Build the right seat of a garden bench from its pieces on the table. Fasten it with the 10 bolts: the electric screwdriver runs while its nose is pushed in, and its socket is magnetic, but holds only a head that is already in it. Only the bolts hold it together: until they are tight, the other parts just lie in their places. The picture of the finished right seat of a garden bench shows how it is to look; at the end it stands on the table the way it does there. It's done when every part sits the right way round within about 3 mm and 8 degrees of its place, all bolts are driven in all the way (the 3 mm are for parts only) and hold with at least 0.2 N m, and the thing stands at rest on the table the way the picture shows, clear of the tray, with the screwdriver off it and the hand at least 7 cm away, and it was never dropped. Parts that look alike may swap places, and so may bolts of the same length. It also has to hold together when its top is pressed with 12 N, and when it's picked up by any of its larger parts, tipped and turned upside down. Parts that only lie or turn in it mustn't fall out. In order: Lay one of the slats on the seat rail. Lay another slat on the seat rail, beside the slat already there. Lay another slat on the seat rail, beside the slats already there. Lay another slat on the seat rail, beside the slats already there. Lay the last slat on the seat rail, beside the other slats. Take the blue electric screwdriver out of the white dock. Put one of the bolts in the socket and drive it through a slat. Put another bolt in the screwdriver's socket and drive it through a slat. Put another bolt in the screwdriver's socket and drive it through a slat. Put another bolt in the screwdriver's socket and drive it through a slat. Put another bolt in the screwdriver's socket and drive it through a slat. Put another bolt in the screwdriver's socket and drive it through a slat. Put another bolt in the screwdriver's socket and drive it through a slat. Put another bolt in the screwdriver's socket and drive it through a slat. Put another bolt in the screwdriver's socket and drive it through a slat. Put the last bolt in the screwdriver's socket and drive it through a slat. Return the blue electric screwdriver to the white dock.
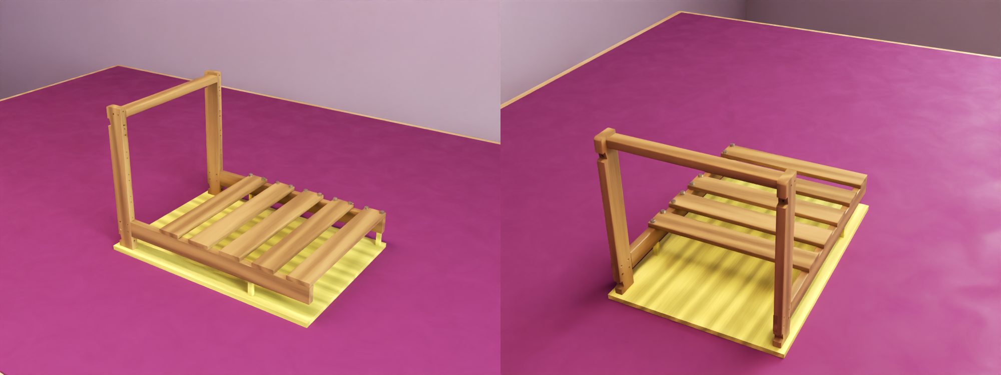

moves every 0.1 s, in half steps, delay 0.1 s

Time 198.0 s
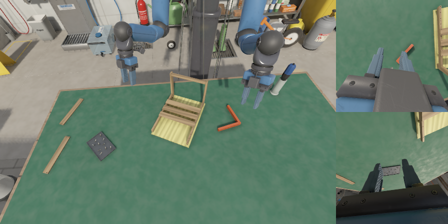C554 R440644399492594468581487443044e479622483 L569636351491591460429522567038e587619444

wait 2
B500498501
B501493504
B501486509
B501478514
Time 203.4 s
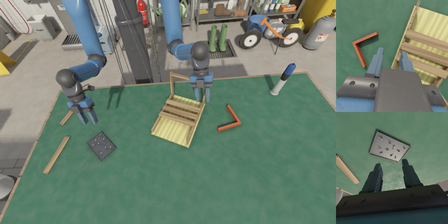C554 R392665357508594468599487489044e387643449 L529658376511591461405522524038e500641466

hold
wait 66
R500500500500500500512
R492500498
R481502493502500500500
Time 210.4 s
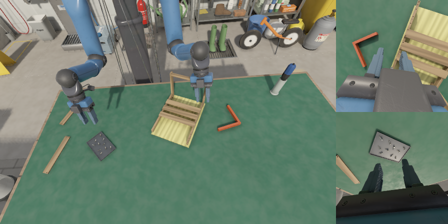C554 R392665357508594468599487489044e387643449 L529658376511591461405522524038e500641466

R463508484506502501500
R442516475508502502500
R426518467512502501500
R415518462516504502500
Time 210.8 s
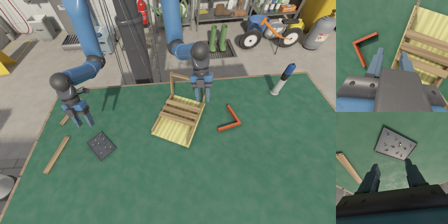C554 R384667354507595471599489488056e385642444 L529658376511591461405522524038e500641466

R411518461517504504500
R410520463517504504500
R412518464517504504500
R410518463517506504500
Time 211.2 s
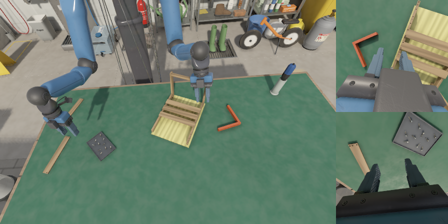C554 R365672345505599484598492484056e379637430 L529658376511591461405522524038e500641466

R411518461517506506500
R413518460515504506500
R426522467511502505500
R444530478507502504500
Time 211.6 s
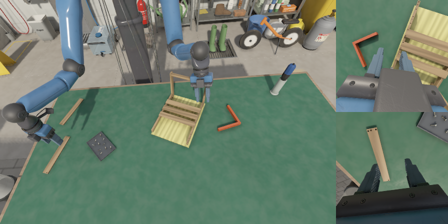C554 R345676336502600497598498480056e370627414 L529658376511591461405522524038e500641466

R466532487
R487528495
R498518500
R502508500
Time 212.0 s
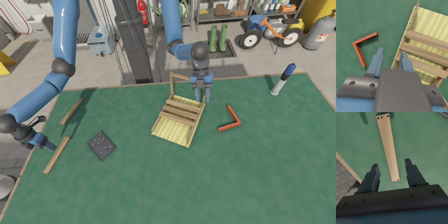C554 R337683333500600501598500479056e365621408 L529658376511591461405522524038e500641466

R502502500500500500500
hold
hold
hold
hold
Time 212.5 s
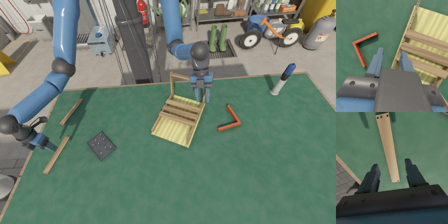C554 R337684333500600500598500479056e365621408 L529658376511591461405522524038e500641466

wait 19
R500502500500500500494
R498512500
R496524501
R496542501500500500504
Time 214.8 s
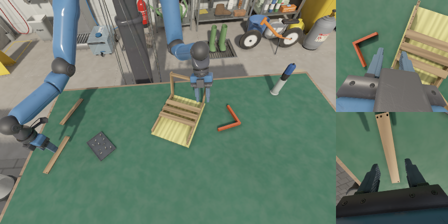C554 R337686333500600500598500479056e365621408 L529658376511591461405522524038e500641466

R494556499
R494554499
R498544500
R501534502
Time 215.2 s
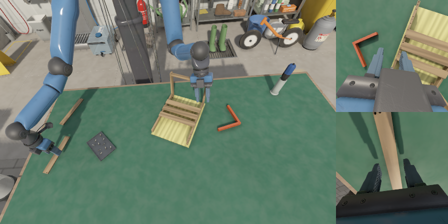C554 R336697333500600501598500478050e364619405 L529658376511591461405522524038e500641466

R502524500
R500512500
hold
hold
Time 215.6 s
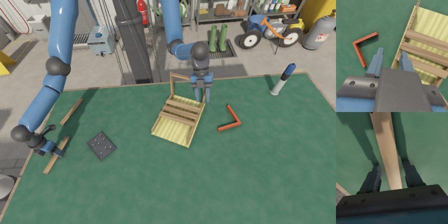C554 R336702333500600500598500478050e363617403 L529658376511591461405522524038e500641466

R500502502500500500460
R500502502500500498460
R500502502500500498460
R502502500500500500460
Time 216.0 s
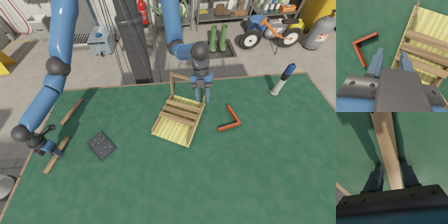C554 R336702333500600500598500478033e363617404 L529658376511591461405522524038e500641466

hold
hold
hold
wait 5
R502496500 L494498499500502502508
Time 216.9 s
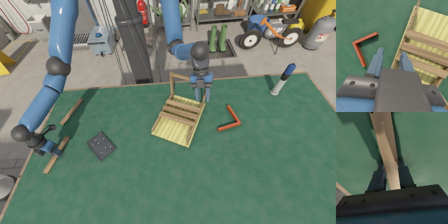C554 R336702333500600500598500478029e363617404 L529658376511591461405522524038e500641466

R502488500 L483496494499508504500
R500474500 L466492489498518510500
R500460500 L444486484494528515500
R511454505501494496500 L429480480491538520500
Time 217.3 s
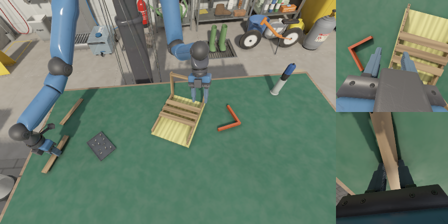C554 R336698333500600500598500478029e364619405 L523656375502591459407517533046e500640466

R533454510502484490500 L421476478485548525500
R558454515502472482500 L423476479483552529500
R581452522502460474500 L425478479478552530500
R591448525501452469500 L426478482474550529500
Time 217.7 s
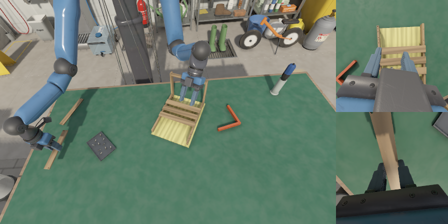C554 R345687336510600502599490494029e366623409 L506652370470584454423506563046e501640464

R593448525500448465500 L430476485472548528500
R589448524497448462500 L431476487470546530500
R583450523493448463500 L431476487466544531500
R578454519482452465500 L429474486464542530500
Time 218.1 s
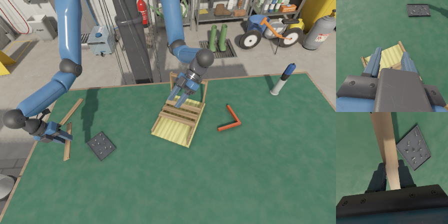C554 R365676341533594508589467532029e370626412 L491647366437563455449509585046e502639462

R573458514469458466500 L429472486462540530500
R573458512461462466500 L429472486459536531500
R573454514462464464500 L429472486457532531500
R574452516462464462500 L425472485457530531500
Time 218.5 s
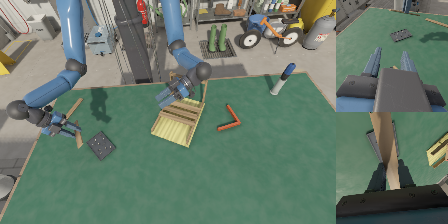C554 R381666344554584500563460566029e373631419 L475641363413534464472527592046e502638459

R572454516465462460500 L424472483457526533500
R572454516467462461500 L426476484464520528500
R572450516467462461500 L432482485475512518500
R572448518467462461500 L445490488487506511500
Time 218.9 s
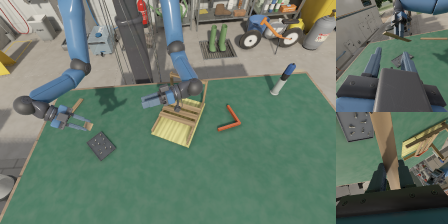C554 R397656348576565498530467590029e375634424 L458635360403504475480548586046e500636453

R572448518467462461500 L461494492495502505500
R571448520467462461500 L476496496
R573448522467464461500
R572450526467464461500
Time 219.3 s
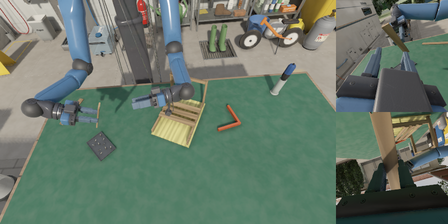C554 R413644353591541509495489599029e377634424 L450634358403500477480551584046e497635451

R573452529464464462500
R576448527462470462500 L500500500
R581442524461482459500
R579442522463490460500
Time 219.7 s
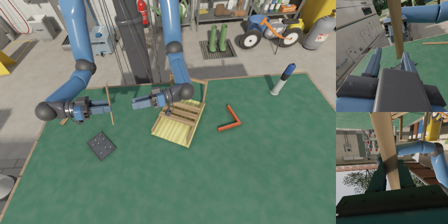C554 R430633358595518523473521594029e382634423 L450634358403500477480551584046e497635451

R573448520467494465500
R556462514476498473500
R535474509485500484500
R517484504494500492500
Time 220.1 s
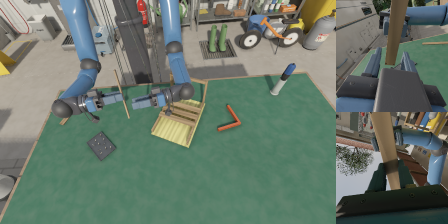C554 R444623362597501525478548585029e387636426 L450634358403500477480551584046e497635451

hold
hold
hold
hold
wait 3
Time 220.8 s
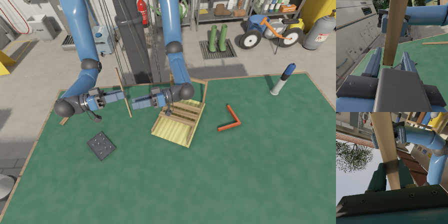C554 R445622362597499525479549584029e387636427 L450634358403500477480551584046e497635451

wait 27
L494498499
L482498491500498500500
L474496487502498500500
L474494489502498500500
L481496493502498500460
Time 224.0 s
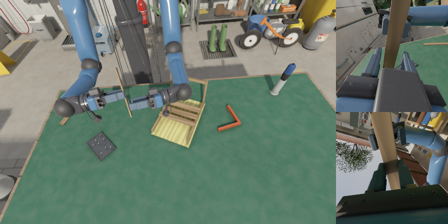C554 R445622362597499525479549584029e387636427 L447633356403500476479550584046e496635450

L490498498500498500460
L498500500500500500460
L500500500
L500498500500500500464
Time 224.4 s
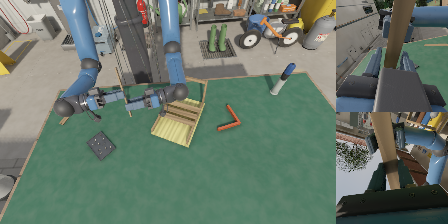C554 R445622362597499525479549584029e387636427 L445633355403500475478550584036e495634450

R500500500500500500500 L500498500
R500500500500500500515
hold
hold
hold
